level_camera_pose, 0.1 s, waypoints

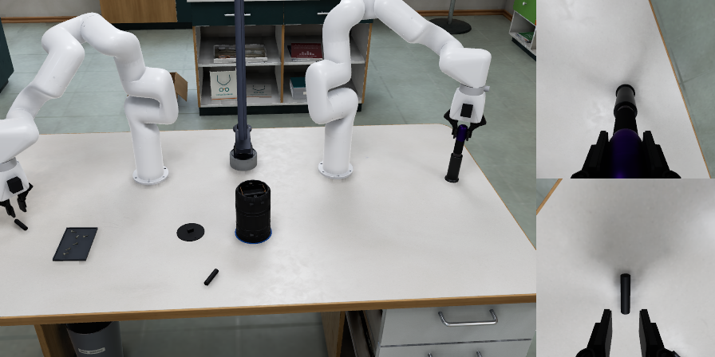R -764 1040 1397, 0 100 0, 66 0 75, 28. L 652 928 1674, 0 100 0, 93 0 -37, 35. Camera 1119, 0 56 83, 100 0 0
R309760599500600500566500575028 L663732668500600500593500463035

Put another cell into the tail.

R309765599500600499565500576028 L663732668500600499593500463000
